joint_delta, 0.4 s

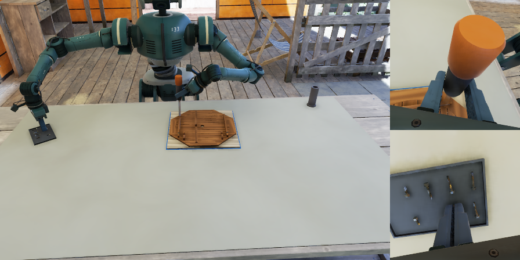R joints 46 83 -64 77 -90 72 -132, 375 -588 15, 0 1 -100, -82 -57 0, 2. L joints 39 47 -43 119 -73 77 -54, 326 70 150, -28 -76 -59, -94 34 0, 29. Torso joints 332. Base. Camera 1610 95 793, -83 3 -55, 5 100 -1

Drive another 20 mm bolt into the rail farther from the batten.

R503503503504500506501499 L504500499502498502505471 B500500500
